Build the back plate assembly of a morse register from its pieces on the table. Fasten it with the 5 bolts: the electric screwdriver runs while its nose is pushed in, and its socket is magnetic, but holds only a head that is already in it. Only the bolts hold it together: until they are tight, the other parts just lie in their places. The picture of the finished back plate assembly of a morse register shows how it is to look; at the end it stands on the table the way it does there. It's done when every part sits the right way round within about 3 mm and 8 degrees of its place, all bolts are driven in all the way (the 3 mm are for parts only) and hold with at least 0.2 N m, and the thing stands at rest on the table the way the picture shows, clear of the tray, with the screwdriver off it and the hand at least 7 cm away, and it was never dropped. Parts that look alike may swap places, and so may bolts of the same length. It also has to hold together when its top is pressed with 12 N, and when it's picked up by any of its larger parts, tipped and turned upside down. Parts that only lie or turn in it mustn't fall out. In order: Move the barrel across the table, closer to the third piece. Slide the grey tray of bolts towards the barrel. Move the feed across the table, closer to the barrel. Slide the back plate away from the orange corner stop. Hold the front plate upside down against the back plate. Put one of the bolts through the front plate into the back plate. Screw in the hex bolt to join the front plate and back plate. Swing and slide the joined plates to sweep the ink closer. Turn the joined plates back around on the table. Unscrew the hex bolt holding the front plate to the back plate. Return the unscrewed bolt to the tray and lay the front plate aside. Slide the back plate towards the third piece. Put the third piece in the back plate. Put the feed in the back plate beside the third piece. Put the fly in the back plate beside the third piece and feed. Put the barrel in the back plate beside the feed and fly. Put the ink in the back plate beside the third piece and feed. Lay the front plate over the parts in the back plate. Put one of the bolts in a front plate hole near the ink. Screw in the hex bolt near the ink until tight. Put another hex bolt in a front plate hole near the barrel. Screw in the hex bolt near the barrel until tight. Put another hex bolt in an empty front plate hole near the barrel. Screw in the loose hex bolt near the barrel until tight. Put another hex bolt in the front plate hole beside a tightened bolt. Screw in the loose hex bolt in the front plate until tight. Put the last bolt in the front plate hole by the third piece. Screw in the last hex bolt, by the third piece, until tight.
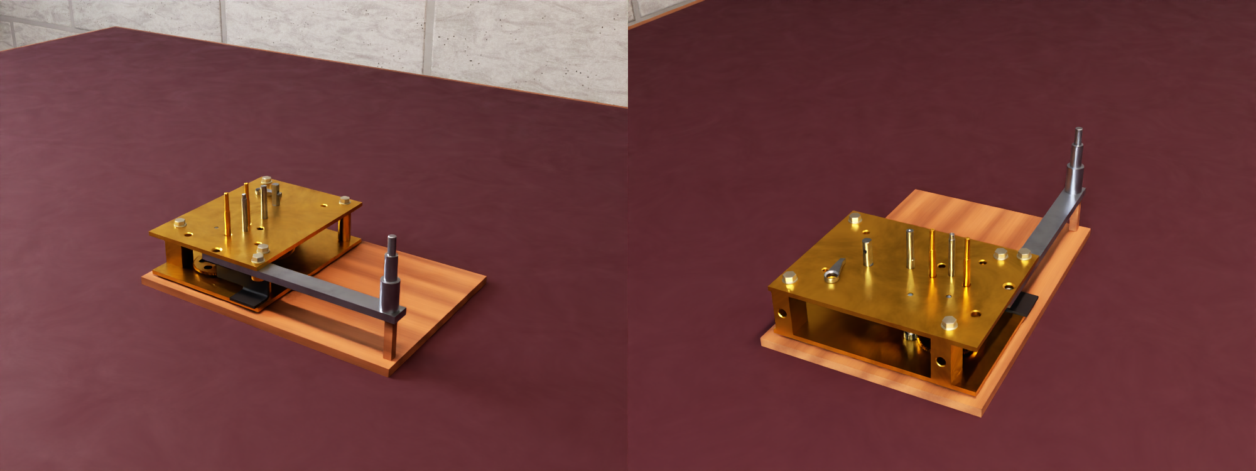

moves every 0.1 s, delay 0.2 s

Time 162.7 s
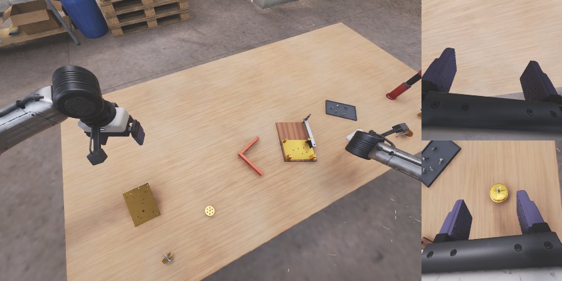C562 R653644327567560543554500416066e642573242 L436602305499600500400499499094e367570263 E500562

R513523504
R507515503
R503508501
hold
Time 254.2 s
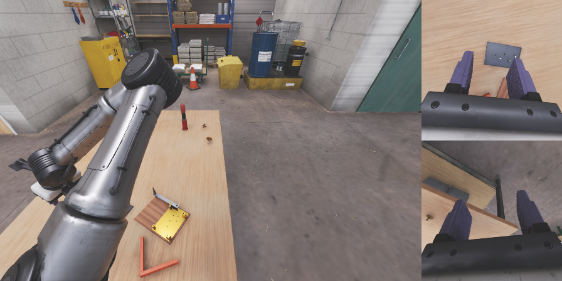C537 R592614207501600500570499429066e586556127 L379612326453587517534500594050e465527342 E561538

hold
hold
hold
L500500500501500500500
L500500501502500500500
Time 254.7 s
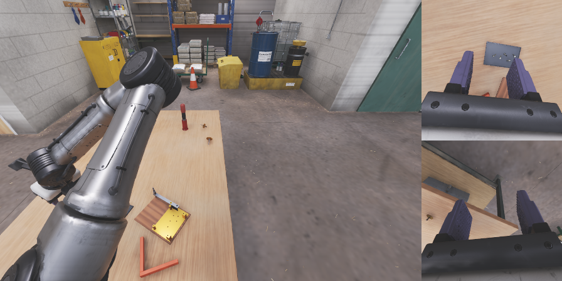C537 R592614207501600500570499429066e586556127 L379612326453587518534499594050e465527342 E561538

L499499502503500499500
L498499503504499499500
L497498504505499499500
L497498505506499498500e490493498
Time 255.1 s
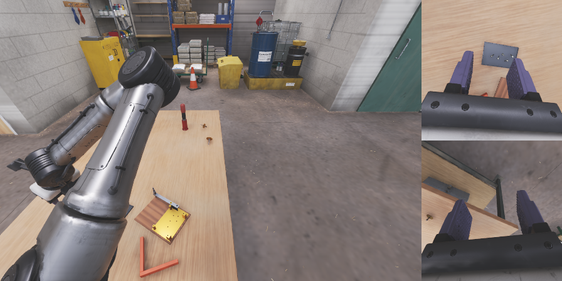C537 R592614207501600500570499429066e586556127 L379612327454586521534496594050e464527342 E561538

L497498505507499498500e487490497
L495497506509498498500
L494496506510498498500e485490496
L493496507511498499500e482488495
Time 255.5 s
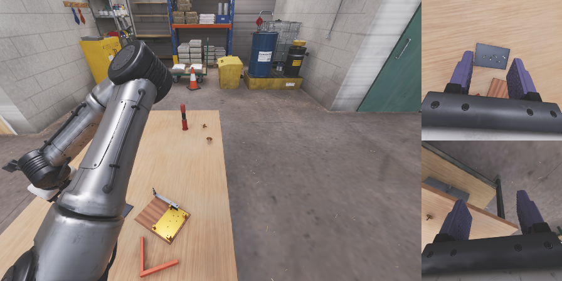C537 R592615207501600500570499429066e586556127 L377611329456585528532486594050e460524341 E561538

L492495507511497499500
L490494506512497499500e479489495
L489494506513497499500e475488493
L487494505514496500500e473488493
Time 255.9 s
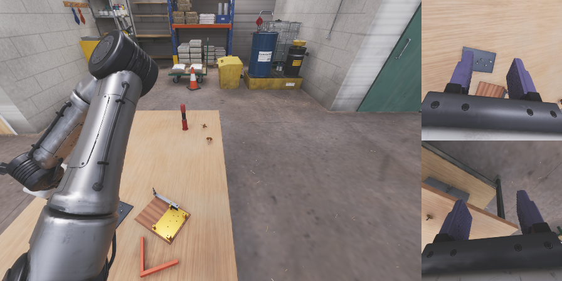C537 R592614207501600500570499429066e586556127 L374609332456581540528470591050e453520339 E561538

L485494504514495500500e472490493
L483494502514495501500e471491492
L482493500514494502500e469492491
L480494497514493502500e468494491
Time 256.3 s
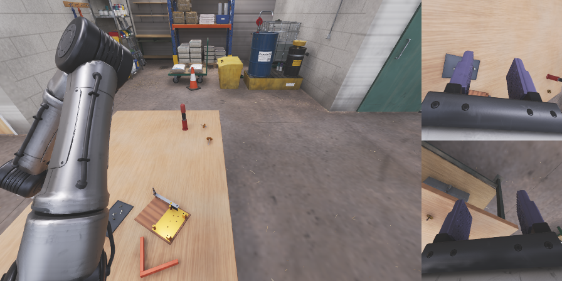C537 R592615207501600500570499429066e586556127 L368606334453571552522452585050e442515336 E561538

L479495495514493503500e466496491
L477496492514492505500e465498490
L476497489513490506500e464500489
L476499486511489506500e464502489
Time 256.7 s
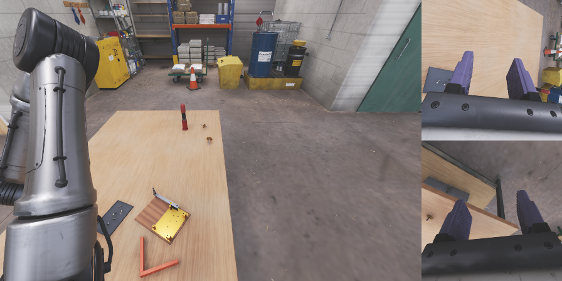C537 R592615207501600500570499429066e586556127 L359604332445557561517436575050e428512332 E561538

L476501483510489507500e463505490
L477502481509489508500e463508489
L480505481508489508500e463509488
L486506486507490509500e465509487
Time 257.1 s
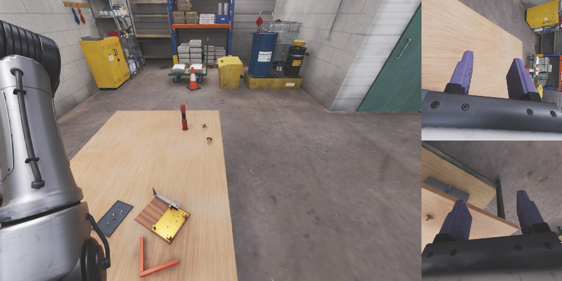C537 R592614207501600500570499429066e586556127 L349604326431541559512426566050e413513327 E561538

L494507494507492509500e467510486
L501507503507494509500e469509484
L505506508507494509500e469509483
L508504509507493509500e470511482
